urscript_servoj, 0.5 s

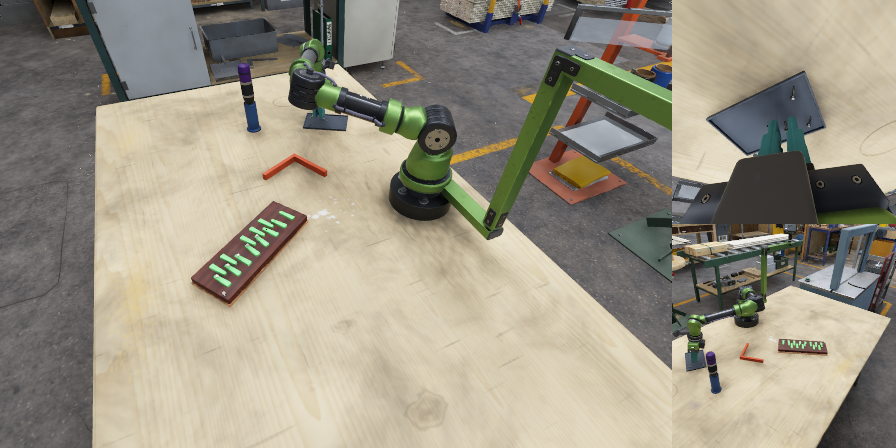R joints 29 76 -83 92 48 87 172, 100 -480 796, -12 -12 -99, 70 -72 0, 12. Camera 520 583 1430, -29 -63 -72, -91 41 1
servoj([0.5042, 1.3330, -1.4432, 1.6013, 0.8385, 1.5145, 3.0069])
rq_move(222)

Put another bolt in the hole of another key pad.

servoj([0.6076, 1.3647, -1.4121, 1.5196, 0.8682, 1.4965, 2.9936])
